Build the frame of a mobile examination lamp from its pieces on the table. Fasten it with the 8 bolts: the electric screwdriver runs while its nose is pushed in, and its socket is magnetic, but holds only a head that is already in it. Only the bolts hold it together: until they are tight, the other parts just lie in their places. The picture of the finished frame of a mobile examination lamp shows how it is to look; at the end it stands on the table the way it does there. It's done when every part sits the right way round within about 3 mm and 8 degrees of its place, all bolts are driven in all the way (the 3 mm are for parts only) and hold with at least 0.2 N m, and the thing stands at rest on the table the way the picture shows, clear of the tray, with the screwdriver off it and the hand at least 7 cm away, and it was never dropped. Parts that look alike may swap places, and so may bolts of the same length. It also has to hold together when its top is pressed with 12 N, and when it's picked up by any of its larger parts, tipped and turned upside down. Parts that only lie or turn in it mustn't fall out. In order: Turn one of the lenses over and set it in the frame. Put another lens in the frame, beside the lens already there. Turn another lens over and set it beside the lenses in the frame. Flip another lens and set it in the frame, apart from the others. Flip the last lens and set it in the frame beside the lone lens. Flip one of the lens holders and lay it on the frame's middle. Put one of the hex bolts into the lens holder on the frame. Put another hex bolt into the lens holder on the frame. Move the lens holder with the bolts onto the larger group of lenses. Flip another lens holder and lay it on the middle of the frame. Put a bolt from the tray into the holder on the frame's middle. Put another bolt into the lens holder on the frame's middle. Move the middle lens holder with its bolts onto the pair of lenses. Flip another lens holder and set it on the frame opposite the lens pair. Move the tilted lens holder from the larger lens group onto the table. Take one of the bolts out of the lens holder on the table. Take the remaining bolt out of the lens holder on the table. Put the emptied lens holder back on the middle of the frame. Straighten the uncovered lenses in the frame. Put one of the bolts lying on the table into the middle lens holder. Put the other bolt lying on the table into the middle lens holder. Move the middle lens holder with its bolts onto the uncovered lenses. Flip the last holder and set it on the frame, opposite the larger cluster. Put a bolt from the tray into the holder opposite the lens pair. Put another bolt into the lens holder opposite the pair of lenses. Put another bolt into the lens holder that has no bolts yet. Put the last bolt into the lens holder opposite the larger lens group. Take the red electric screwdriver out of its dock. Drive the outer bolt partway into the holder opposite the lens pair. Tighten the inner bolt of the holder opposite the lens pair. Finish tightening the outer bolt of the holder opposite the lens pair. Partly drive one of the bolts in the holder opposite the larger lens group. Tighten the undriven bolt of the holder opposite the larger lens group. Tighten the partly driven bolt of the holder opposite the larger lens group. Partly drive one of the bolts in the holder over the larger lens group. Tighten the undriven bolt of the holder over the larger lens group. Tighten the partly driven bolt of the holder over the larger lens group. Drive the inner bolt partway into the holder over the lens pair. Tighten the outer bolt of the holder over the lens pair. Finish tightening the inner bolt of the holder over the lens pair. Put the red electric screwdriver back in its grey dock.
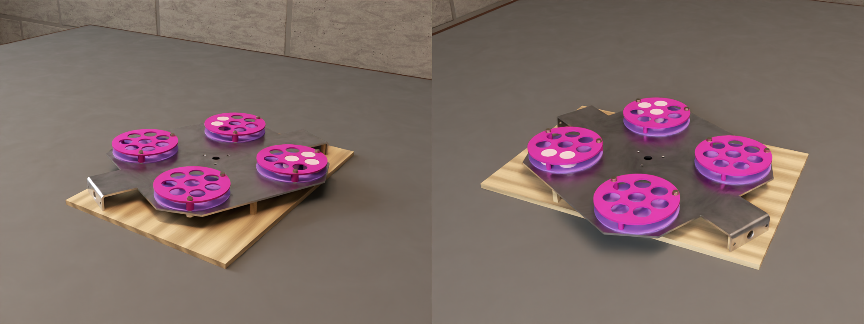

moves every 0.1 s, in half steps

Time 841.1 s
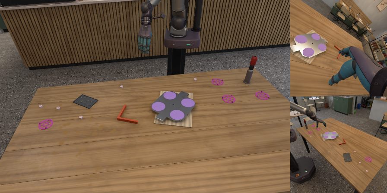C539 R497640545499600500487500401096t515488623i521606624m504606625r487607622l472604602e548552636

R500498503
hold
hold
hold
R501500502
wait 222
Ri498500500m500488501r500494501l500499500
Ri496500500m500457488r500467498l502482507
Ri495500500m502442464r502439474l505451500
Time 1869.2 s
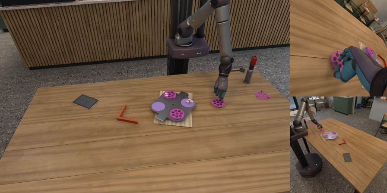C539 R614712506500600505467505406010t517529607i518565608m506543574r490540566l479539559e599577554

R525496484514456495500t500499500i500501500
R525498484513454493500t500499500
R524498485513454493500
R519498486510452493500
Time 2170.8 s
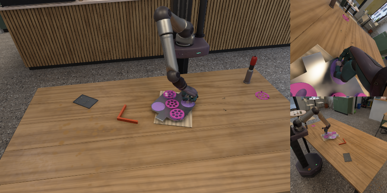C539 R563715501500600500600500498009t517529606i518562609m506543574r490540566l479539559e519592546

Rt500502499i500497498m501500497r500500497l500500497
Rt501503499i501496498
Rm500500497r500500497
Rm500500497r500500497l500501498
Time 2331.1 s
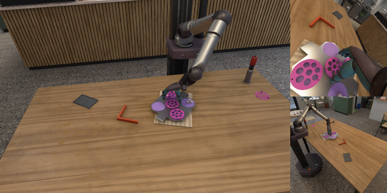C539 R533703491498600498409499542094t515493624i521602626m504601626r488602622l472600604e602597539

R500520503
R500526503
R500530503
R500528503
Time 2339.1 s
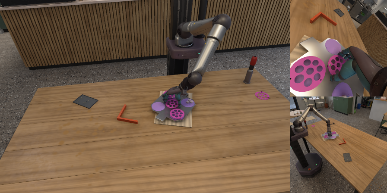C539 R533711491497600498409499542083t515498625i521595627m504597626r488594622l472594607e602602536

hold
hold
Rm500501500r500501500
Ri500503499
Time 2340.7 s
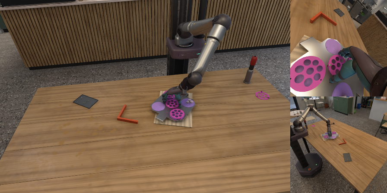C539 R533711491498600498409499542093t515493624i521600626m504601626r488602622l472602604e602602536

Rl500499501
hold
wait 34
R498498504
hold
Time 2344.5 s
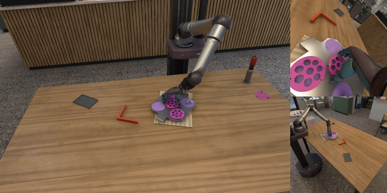C539 R533711491498600498409499542093t515493624i521601626m504601626r488602622l472601604e602602536

hold
hold
R498500501
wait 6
Rt500504500i500499500m500496500r500496500l500499501
Rt500510500i500491500m500489500r500489500l500493503
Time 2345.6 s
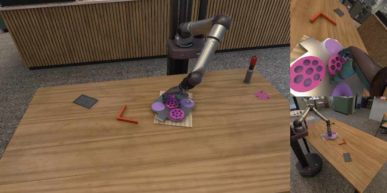C539 R533711491498600498409499542088t515496625i521599626m504598626r488599622l472600605e602602536

Ri500490500l500491504
Rt500501500i500502499m500501499r500497500l500497501
Rt500506502i500504500m500502500
Ri500502501
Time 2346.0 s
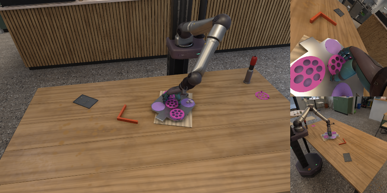C539 R533711491498600498409499542083t515500625i521598626m504597625r488593622l473591608e602602536

Rt500507500i500496500m500496500r500498500l499502500
Rt500504500m500494500
Rt500504500
Rt500506500i500499500r500499500
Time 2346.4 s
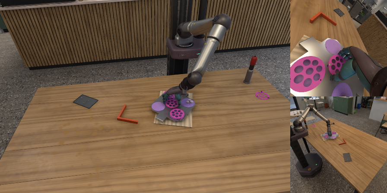C539 R533711491498600498409499542081t515500625i521595626m504596625r488592622l472593608e602602536

hold
Rt499507500
Rt499506501
hold
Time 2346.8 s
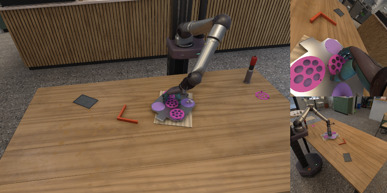C539 R533711491498600498409499542081t515500625i521595626m504596625r488592622l472593608e602602536

hold
hold
hold
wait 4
Rt499506500m501496500
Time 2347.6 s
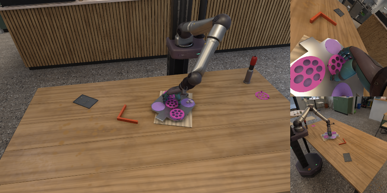C539 R533711491498600498409499542081t515500625i521595626m504596625r488592622l472593608e602602536

hold
hold
hold
hold
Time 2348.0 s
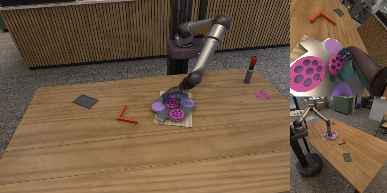C539 R533711491498600498409499542081t515500624i521595626m504596625r488592622l472593608e602602536

Rm500496500
hold
hold
hold
hold
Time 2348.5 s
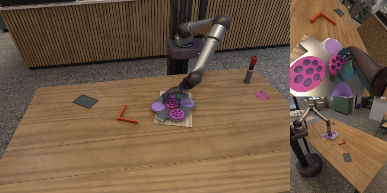C539 R533711491498600498409499542081t515500624i521595626m504596625r488592622l472593608e602602536

hold
hold
hold
Ri499498501
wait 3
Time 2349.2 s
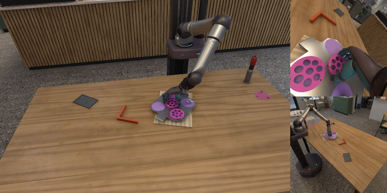C539 R533711491498600498409499542081t515500624i521595626m504596625r488592622l472593608e602602536

Ri500499500
hold
hold
hold
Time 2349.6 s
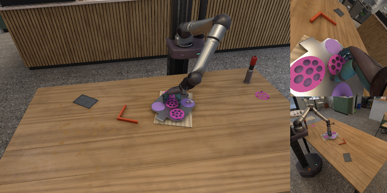C539 R533711491498600498409499542081t515500624i521595626m504596625r488592622l472593608e602602536

hold
hold
Rm500496500
Rr500500499
hold
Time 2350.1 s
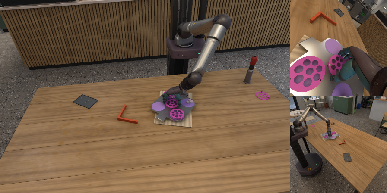C539 R533711491498600498409499542081t515500624i521595626m504596625r487592621l472593608e602602536

hold
Rr500498501
hold
hold
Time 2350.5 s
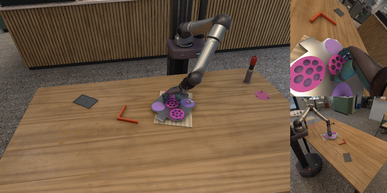C539 R533711491498600498409499542081t515500624i521595626m504596625r487592622l472593608e602602536

Rr500499500
Rr500500499
hold
Rr500499500
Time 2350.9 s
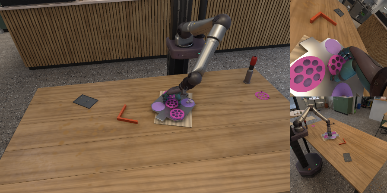C539 R533711491498600498409499542081t515500624i521595626m504596625r487592621l472593608e602602536

Rr500498501
hold
Rr500499500
R498498501
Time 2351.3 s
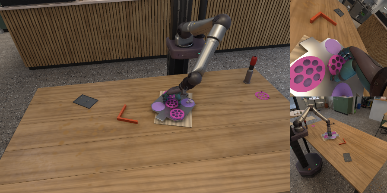C539 R533711491498600498409499542081t515500624i521595626m504596625r487592622l472593608e602602536

R498496501
R498490501i501499500
R500482500
R502474503500498500500
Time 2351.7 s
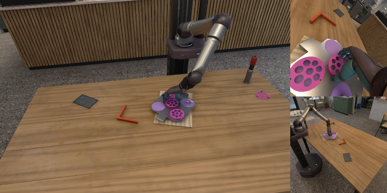C539 R533709491498600498409499542081t515500624i522595626m504596625r487592621l472593608e602602537

R510468503500496500500
R518464504500492500500i499499500
R529464506502488499500
R540468508503484500500t500507501
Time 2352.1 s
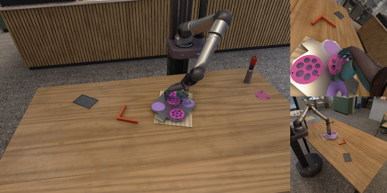C539 R536704492498600498408499538081t515500624i521595626m504596625r487592621l472593608e603598540

R550474508503482500500
R559482509503478500500
R561490510502478499500
R564496510502476499500
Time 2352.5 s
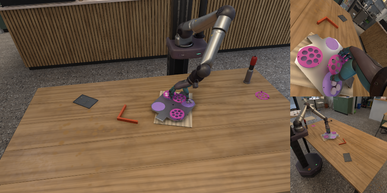C539 R545701493498600499404498527081t515500625i521595626m504596625r487592621l472593608e608594545

R563502511502476499500
R561508510503476500500
R553512508503480500500
R545514507502484499500
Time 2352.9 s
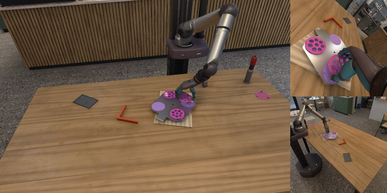C539 R555703494498600500401498515081t515500625i521595626m504596625r487592621l472593608e614593551

R532512507502488499500i500498500
R522508506
R511504505500494500500r501499500
R504502502
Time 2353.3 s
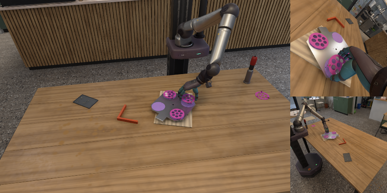C539 R558704495498600500401498511080t515500625i521595626m504596625r488592621l472593608e616593552

hold
hold
hold
hold
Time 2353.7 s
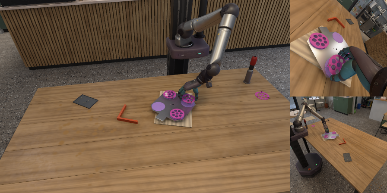C539 R559704495498600500401498510080t515500625i521595626m504596625r488592621l472593608e616593552

Rr500499500
hold
hold
hold
